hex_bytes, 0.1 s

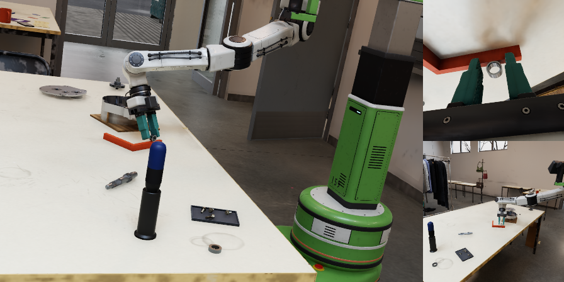R -108 515 1795, 39 87 -32, 63 1 78, 33. Base. Camera 553, 5 27 96, 99 -17 0

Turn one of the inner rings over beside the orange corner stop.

80780080B800800800A70800800800
